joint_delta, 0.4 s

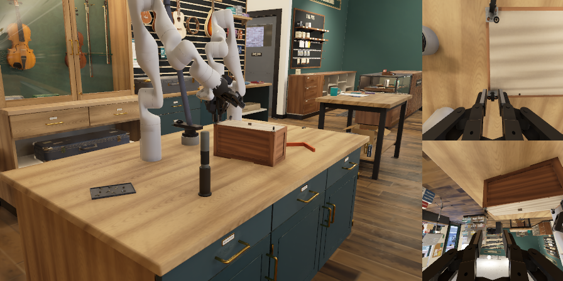R joints 129 -21 146 115 -49 63 -57, 465 -221 290, 21 78 -59, -97 26 0, 36. L joints 78 27 19 95 -9 60 27, 253 -83 191, 1 1 -100, 99 10 1, 20. Camera 1226 -1304 464, -62 75 -24, 77 64 1

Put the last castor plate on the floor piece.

L480471509474510553501505
